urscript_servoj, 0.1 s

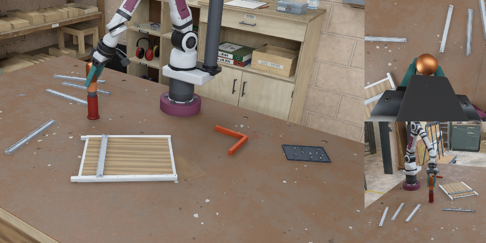R joints 23 14 131 -60 34 92, 282 -222 147, 8 -45 -89, -98 -18 0, 37. Camera 1260 739 690, -77 -44 -46, -52 85 6
servoj([0.4017, 0.2360, 2.2896, -1.0499, 0.5986, 1.6112])
rq_move(137)

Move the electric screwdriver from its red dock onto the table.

servoj([0.4017, 0.2163, 2.2822, -1.0189, 0.6189, 1.5638])
rq_move(255)
